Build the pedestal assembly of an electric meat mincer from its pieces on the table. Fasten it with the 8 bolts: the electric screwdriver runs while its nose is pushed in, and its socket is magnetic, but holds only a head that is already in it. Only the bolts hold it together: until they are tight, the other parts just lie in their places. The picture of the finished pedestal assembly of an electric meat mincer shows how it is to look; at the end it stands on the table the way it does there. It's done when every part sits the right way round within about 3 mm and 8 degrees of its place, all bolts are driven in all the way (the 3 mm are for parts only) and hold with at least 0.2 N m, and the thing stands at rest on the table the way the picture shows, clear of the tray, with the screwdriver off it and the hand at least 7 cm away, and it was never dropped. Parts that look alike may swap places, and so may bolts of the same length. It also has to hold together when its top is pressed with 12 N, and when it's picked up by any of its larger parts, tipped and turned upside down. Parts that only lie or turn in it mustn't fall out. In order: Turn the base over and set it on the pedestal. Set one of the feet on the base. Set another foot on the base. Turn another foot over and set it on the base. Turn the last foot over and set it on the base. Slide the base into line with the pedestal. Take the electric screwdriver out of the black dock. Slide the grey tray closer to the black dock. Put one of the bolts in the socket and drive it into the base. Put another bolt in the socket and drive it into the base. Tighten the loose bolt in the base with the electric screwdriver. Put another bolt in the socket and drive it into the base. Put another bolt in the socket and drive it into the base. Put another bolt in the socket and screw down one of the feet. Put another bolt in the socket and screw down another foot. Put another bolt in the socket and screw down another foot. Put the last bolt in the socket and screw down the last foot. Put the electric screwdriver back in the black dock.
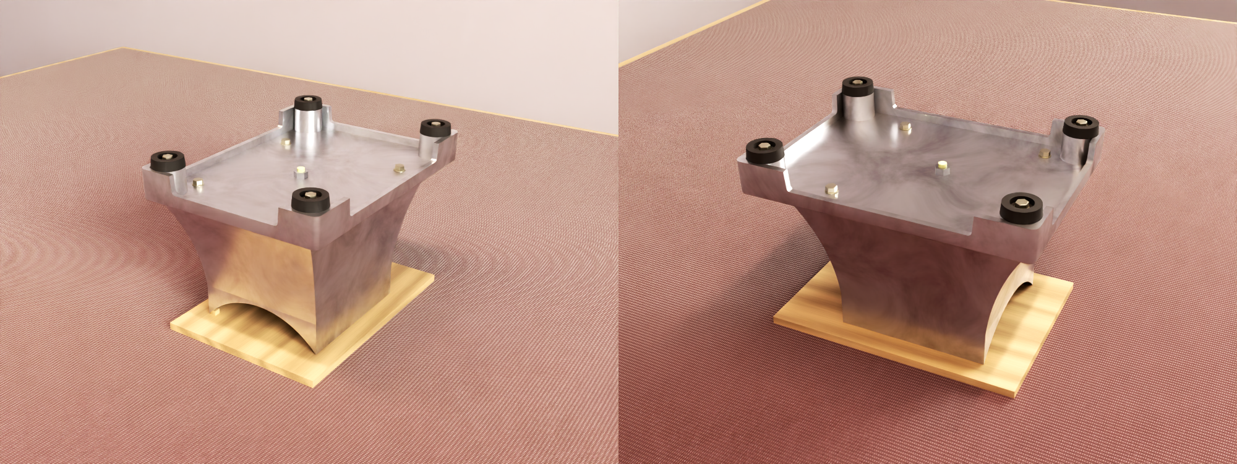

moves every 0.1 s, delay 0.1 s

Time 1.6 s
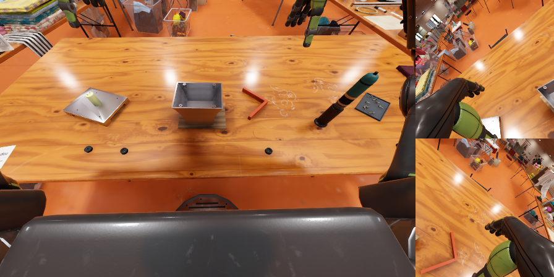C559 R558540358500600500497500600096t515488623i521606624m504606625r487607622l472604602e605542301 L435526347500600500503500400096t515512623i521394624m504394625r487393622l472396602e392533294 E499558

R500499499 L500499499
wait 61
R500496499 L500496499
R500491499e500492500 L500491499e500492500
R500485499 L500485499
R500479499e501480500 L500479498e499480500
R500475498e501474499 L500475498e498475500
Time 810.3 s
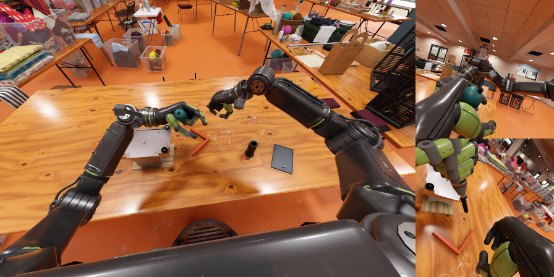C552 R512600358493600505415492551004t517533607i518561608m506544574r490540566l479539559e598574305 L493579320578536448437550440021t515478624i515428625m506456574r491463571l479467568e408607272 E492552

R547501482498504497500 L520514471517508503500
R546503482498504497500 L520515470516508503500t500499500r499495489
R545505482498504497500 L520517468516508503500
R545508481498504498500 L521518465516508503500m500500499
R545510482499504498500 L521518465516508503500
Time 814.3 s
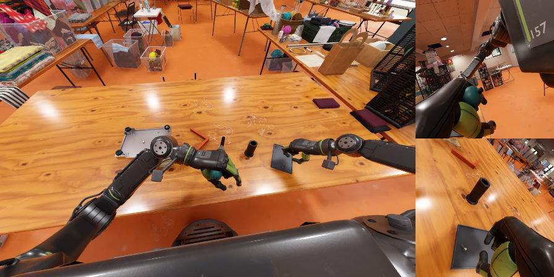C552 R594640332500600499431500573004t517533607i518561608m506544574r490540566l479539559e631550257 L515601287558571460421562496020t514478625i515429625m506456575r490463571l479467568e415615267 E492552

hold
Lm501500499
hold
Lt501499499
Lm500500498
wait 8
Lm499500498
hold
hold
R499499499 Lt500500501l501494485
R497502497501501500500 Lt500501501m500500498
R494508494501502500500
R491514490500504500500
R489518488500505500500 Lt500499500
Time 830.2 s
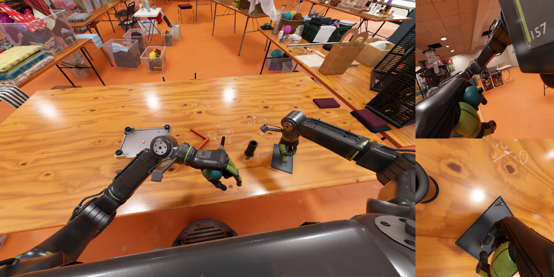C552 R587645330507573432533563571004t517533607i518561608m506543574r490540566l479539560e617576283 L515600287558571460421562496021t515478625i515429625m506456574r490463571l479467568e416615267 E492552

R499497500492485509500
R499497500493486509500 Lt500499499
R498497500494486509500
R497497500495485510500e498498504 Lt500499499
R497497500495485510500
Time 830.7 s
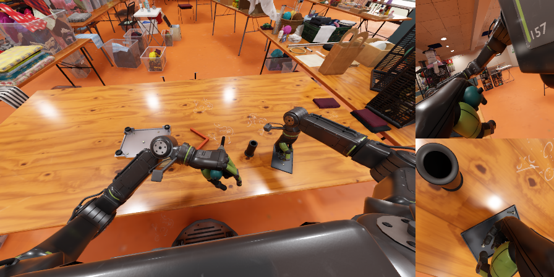C552 R587643331515565425502575566004t517533607i518561608m506543574r490540566l479539560e615577285 L515600287558571460421562496020t515477624i515429625m506456574r490463571l479467568e416615267 E492552

R498497500496486510500
R498498500497485511500
R499497500498485510500
R498497500498485510500 Lm501500498
R498498500499485510500 Lt500500501
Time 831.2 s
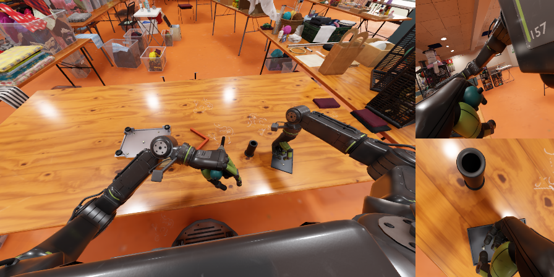C552 R586643331524564427469576557004t517533607i518561608m506543574r490540566l479539560e614577287 L515600287558571460421562496020t515477624i515429625m506456574r490463571l479467568e416615267 E492552

R499498500499485511500
R499497501500485511500 Lm500500498
R499497501501485511500
R499497500501485511500
R499497500501486511500
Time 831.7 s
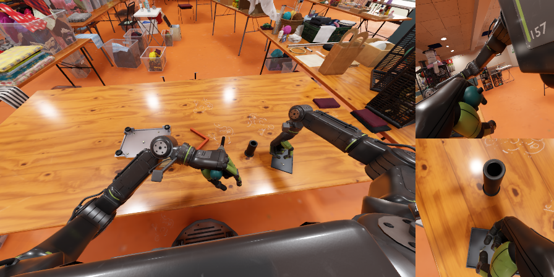C552 R586642333530569434440567543004t517533607i518561608m506543574r490540566l479539560e614577287 L515600287558571460421562496020t515478625i515429625m507456574r490463571l479467568e416615267 E492552

R499497500502486511500
R498497500503485511500 Lm499500498
R498497500504485511500
R499497501504486510500 Lt500499499
R499497501504486510500
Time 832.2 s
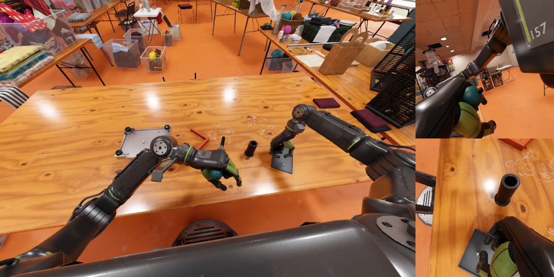C552 R586642334531579446417550526004t517533607i518561608m506543574r490540566l479539560e614578286 L515600287558571460421562496020t515478625i515429625m506456574r490463571l479467568e416615267 E492552

R498497501504485510500 Lr500495488
R499497501505485510500 Lm500500498
R499497501506485510500
R500497501506486510500
R499498501506486510500
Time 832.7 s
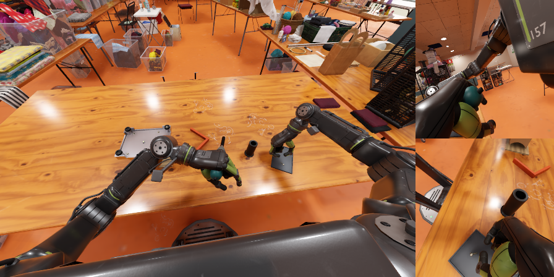C552 R585641335528589463405532504004t517533607i518561608m506543574r490540566l479539560e615578285 L515600287558571460421562496019t515477624i515429625m506456574r491463571l479467568e416615267 E492552

R500498501507486509500 Lm501500498
R500498500508486509500 Lt500501501
R500498500508486510500e504496496 Ll500494485
R499498500508486510500
R499498500508486509500 Lr499495489
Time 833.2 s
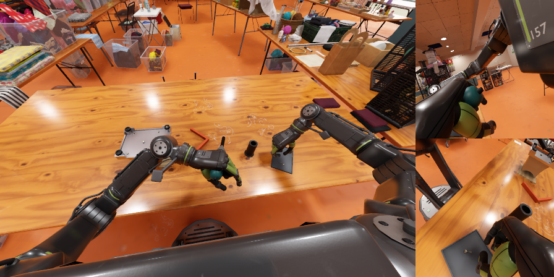C552 R585641337518597482403515482004t517533607i518561608m506543574r490540566l479539560e616577283 L515600287558571460421562496021t515478625i515429625m507456574r491463571l478467568e416615267 E492552

R499498500507487509500
R500499501507487510500 Lm500500498
R500499501507487509500 Lt500499500
R499498501506490507500 Lm499500498
R499498500504493505500 Lt501498499
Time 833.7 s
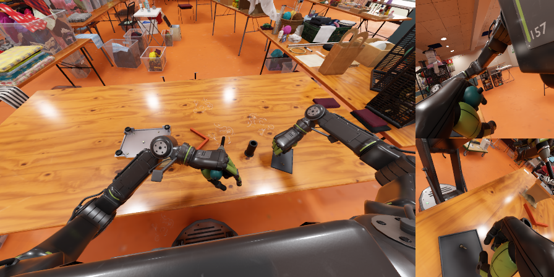C552 R585641339503600498409502459004t517533607i518561608m506543574r490540566l479539560e617577282 L515600287558571460421562496021t515479625i515429625m506456574r490463571l478467568e415615267 E492552

Ll501494484
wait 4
Lm500500499
hold
Lt499500501
Lt499501501m501500498
hold
Lr500494489
hold
Lt500499500
Lm500500498
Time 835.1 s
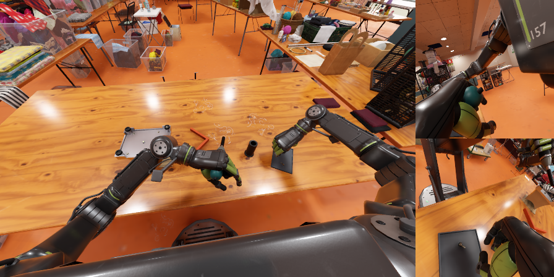C552 R584641339500600501410500455004t517533607i518561608m506543574r490540566l479539560e617578282 L515600287558571460421562496021t515478625i515429625m507456574r491463571l479467568e415615267 E492552

hold
Lm499500498
hold
Lt500499499
hold
Lt500499499r499495488
hold
Lt500499500
hold
hold
Lm501500498
Lt500500501l500494485
Lt500501501
hold
hold
Lm500499498
hold
hold
Lm499500498
hold
Lt501499499l501494484
Lt501498499
hold
Lt500499500
hold
Lm500500498
hold
Lt499500500m501500498
hold
Lt500501500
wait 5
Lt500500501m499500498
hold
hold
Lt500499500
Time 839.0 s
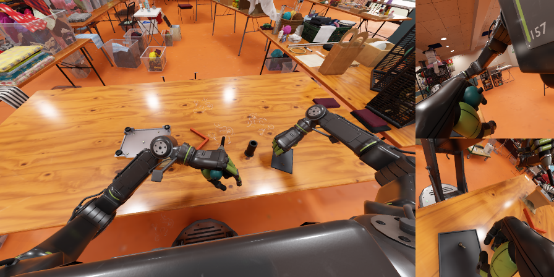C552 R584641339500600501410500455004t517533607i518561608m506543574r490540566l479539560e617578282 L515600287558571460421562496019t515477624i515429625m506456575r490463571l479467568e415615267 E492552

hold
hold
Lt500498499m500500499
hold
hold
hold
Lm501500498r500495489
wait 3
Lt499501500m500500498
hold
Lt500501501
hold
Lm499500498l500494485
hold
hold
Lt500499500
hold
hold
Lt500498499
Lm500499498r499495488
hold
R500500498500499500500 Ll501494484
R502505494500497500500 Lm501500498
R505510490500494500500
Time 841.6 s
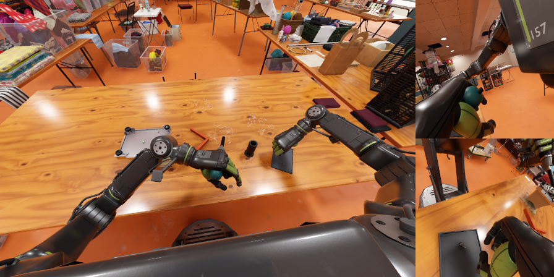C552 R585641338500600500411500454004t517533607i518561608m506543574r490540566l479539560e617578282 L515600287558571460421562496019t515477624i515429625m506456574r490463571l478467568e416615267 E492552

R507513486500491500500
R507514485500491500500
R505513488500494500500 Lt500501500
R502511493500496500500 Lm500500498
R499509497
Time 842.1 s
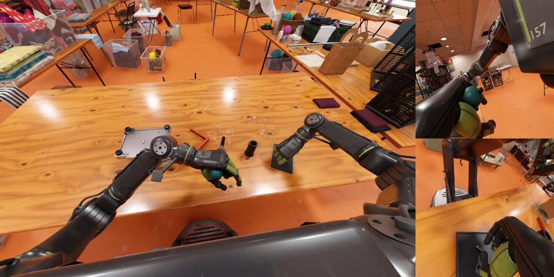C552 R588649332500600500418500443004t517533607i518561608m506543574r490540566l479539560e617579280 L515600287558571460421562496020t515477624i515429625m507456574r490463571l479467568e415615267 E492552

R498507499 Lt501500501
R498503499 Lm499500498
hold
hold
hold
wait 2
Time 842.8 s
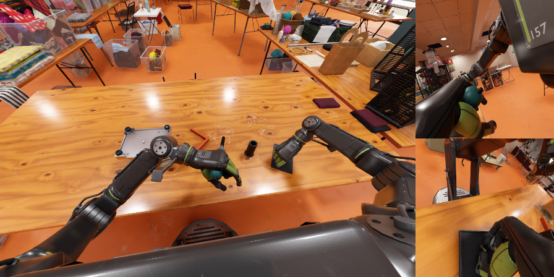C552 R588652332500600500418500442004t517533607i518561608m506543574r490540566l479539560e616581280 L515600287558571460421562496020t515478624i515429625m506456574r490463571l479467568e415615267 E492552

hold
Lt500499499m500500498
hold
Lt499498499m501500499
Lt499499500
hold
Lm500500498r500494489
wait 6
Lt501500500
Lr499495488
Lm499500498l500494485
hold
hold
Lm500499498
hold
hold
Lt499500500
hold
R500500499 Ll501494484
R500502499
R499503499 Lt500501501
R499502499 Lm501500498
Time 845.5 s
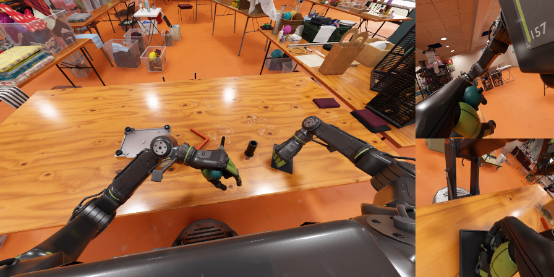C552 R588653332499600500418500442004t517533606i518561607m506543574r490540566l479539560e616581281 L515600287558571460421562496020t515478624i515429625m506456574r490463571l478467568e416615267 E492552

R499503499
Rt501501500 Lt501499500
R500502499t501505498i501496499m500500499r500500499l500500499 Lm500500498
Rt501510496i501492497m500500497r500500497l501500497
Rt501512494i501490495 Lt500498499
Rt501509496i501492497m500500497r500500497l501501497
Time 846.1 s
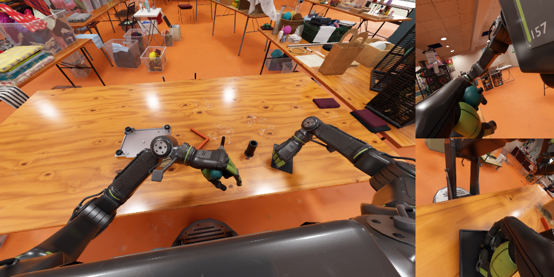C552 R588653332499600500418499442000t518538604i519557605m506543572r490540565l479539559e616582281 L516600287558571460421562496021t515479625i515429625m507456574r490463571l479467568e416615267 E492552

Rm500500497r500500497l501500497
R500501499m500500497l500500498 Lt500499500
Rt501507497i502492496m500500497r500500497l500500498
R500502499i502492497m500500497l500500498 Lm499500498
Rt501506498m500500497r500501497l500501498
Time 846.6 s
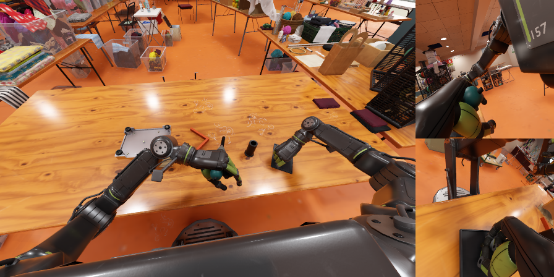C552 R588653332499600500418500442000t518541603i520555605m507543568r491540560l479539554e616582281 L516600287558571460422562496019t515477624i515429625m506456574r490463571l479467568e416615267 E492552

R500502498m500500497l500501498
Rt501507497i499492496m500501498r499501498
Rr499501499l500501499
Rm500501499 Lt499500500m500500498
Rt501505498i500494497r500502499l500501499
